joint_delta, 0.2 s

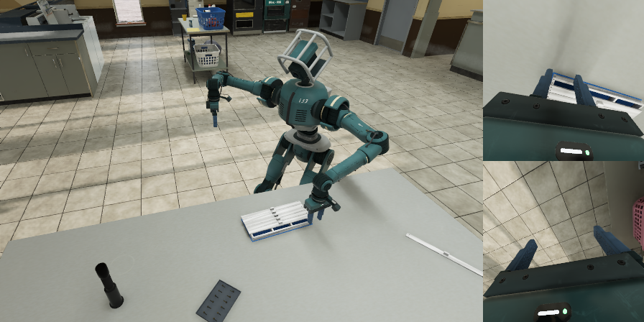R joints 109 72 -92 113 -78 102 -98, 390 -336 262, 1 0 -100, 64 77 0, 110. L joints 98 62 -117 85 -84 70 91, 481 412 71, 0 0 -100, 94 -34 0, 42. Torso joints 351. Base. Camera 1345 799 999, -59 -57 -57, -70 72 0

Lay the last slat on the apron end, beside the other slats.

R499501499501499499500500 L506579495528481503480500
